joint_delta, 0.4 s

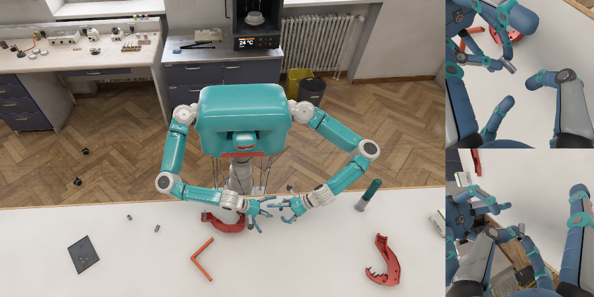R joints 56 25 -58 96 -102 49 22, 418 92 878, 0 80 -61, -71 -43 -56, 7, tips 0 -10 123, 81 0 119, 0 11 124, -81 0 119. L joints 49 63 -57 111 -75 51 -137, 418 149 876, 1 -71 -70, -100 -1 0, 25, tips 0 19 111, 97 0 108, 0 -19 111, -94 0 111. Torso joints 413. Base. Camera 962 -74 1930, -67 -2 -74, 1 100 -4

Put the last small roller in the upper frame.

R500500500500500500501493t500505497i500500500m500491496r499500500 L495523517505527514482499t500500500i500500500m500500500r497500497 B500500500
